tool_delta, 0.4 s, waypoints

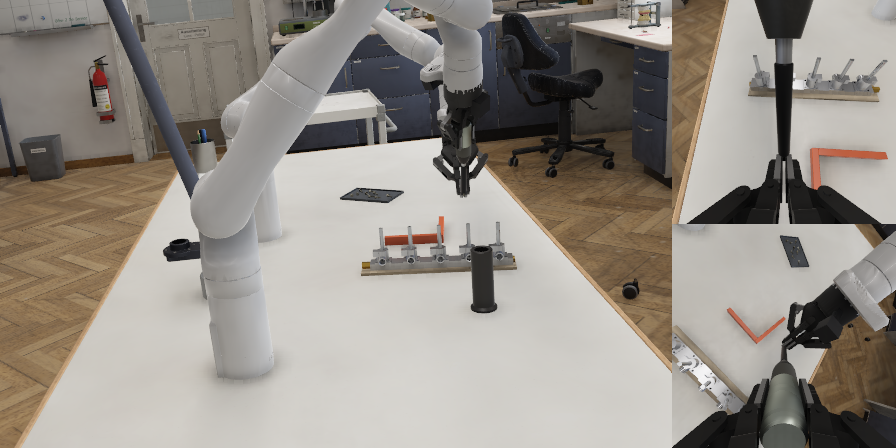R 225 364 1606, 4 86 51, 73 -37 57, 32. L 234 506 1718, -4 80 -60, -100 0 7, 2. Camera 623, -3 31 95, 100 10 0

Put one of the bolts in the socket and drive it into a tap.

R501500498500501500490 L503500499500501500498
